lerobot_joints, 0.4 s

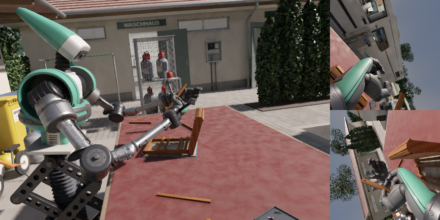R joints 40 33 -35 98 120 -38 75, 543 7 294, -8 84 53, 64 46 -62, 2, tips 17 33 107, 19 57 108, 7 44 65, -10 42 57, -22 42 52. L joints 42 27 -30 88 126 -20 22, 640 42 318, 8 -94 33, -100 -7 5, 13, tips 17 -27 107, 18 -67 108, 6 -43 74, -10 -40 66, -22 -39 59. Torso joints 229. Base. Camera 357 -1045 481, 11 97 -22, 99 -14 -9
{"right_j1.pos": 39.5, "right_j2.pos": 33.0, "right_j3.pos": -34.7, "right_j4.pos": 97.9, "right_j5.pos": 120.1, "right_j6.pos": -38.2, "right_j7.pos": 75.4, "right_grip.pos": 2, "right_thumb_x.pos": 17.5, "right_thumb_y.pos": 33.5, "right_thumb_z.pos": 106.7, "right_index_x.pos": 18.8, "right_index_y.pos": 56.8, "right_index_z.pos": 108.2, "right_middle_x.pos": 6.8, "right_middle_y.pos": 44.1, "right_middle_z.pos": 64.5, "right_ring_x.pos": -10.0, "right_ring_y.pos": 42.1, "right_ring_z.pos": 57.2, "right_little_x.pos": -21.8, "right_little_y.pos": 41.5, "right_little_z.pos": 51.9, "left_j1.pos": 42.3, "left_j2.pos": 26.6, "left_j3.pos": -29.8, "left_j4.pos": 87.5, "left_j5.pos": 126.2, "left_j6.pos": -20.0, "left_j7.pos": 21.9, "left_grip.pos": 13, "left_thumb_x.pos": 17.3, "left_thumb_y.pos": -27.2, "left_thumb_z.pos": 106.6, "left_index_x.pos": 17.5, "left_index_y.pos": -66.7, "left_index_z.pos": 107.6, "left_middle_x.pos": 6.5, "left_middle_y.pos": -43.4, "left_middle_z.pos": 74.3, "left_ring_x.pos": -9.8, "left_ring_y.pos": -40.2, "left_ring_z.pos": 65.8, "left_little_x.pos": -21.6, "left_little_y.pos": -38.9, "left_little_z.pos": 59.2, "t1.pos": 228.7, "forward.pos": 0.0, "left.pos": 0.0, "turn_left.pos": 0.0}

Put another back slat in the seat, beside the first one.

{"right_j1.pos": 41.0, "right_j2.pos": 35.4, "right_j3.pos": -39.1, "right_j4.pos": 92.4, "right_j5.pos": 131.6, "right_j6.pos": -53.9, "right_j7.pos": 89.3, "right_grip.pos": 0, "right_thumb_x.pos": 18.2, "right_thumb_y.pos": 36.9, "right_thumb_z.pos": 104.3, "right_index_x.pos": 19.7, "right_index_y.pos": 52.1, "right_index_z.pos": 106.0, "right_middle_x.pos": 6.7, "right_middle_y.pos": 44.1, "right_middle_z.pos": 64.5, "right_ring_x.pos": -10.6, "right_ring_y.pos": 41.9, "right_ring_z.pos": 57.4, "right_little_x.pos": -21.1, "right_little_y.pos": 40.7, "right_little_z.pos": 52.5, "left_j1.pos": 38.5, "left_j2.pos": 26.1, "left_j3.pos": -24.2, "left_j4.pos": 88.7, "left_j5.pos": 125.6, "left_j6.pos": -30.7, "left_j7.pos": 4.7, "left_grip.pos": 13, "left_thumb_x.pos": 17.2, "left_thumb_y.pos": -26.8, "left_thumb_z.pos": 106.1, "left_index_x.pos": 17.0, "left_index_y.pos": -66.8, "left_index_z.pos": 108.1, "left_middle_x.pos": 6.4, "left_middle_y.pos": -43.4, "left_middle_z.pos": 74.5, "left_ring_x.pos": -9.8, "left_ring_y.pos": -40.1, "left_ring_z.pos": 65.9, "left_little_x.pos": -20.9, "left_little_y.pos": -38.8, "left_little_z.pos": 58.4, "t1.pos": 229.1, "forward.pos": 0.0, "left.pos": -0.1, "turn_left.pos": 0.0}
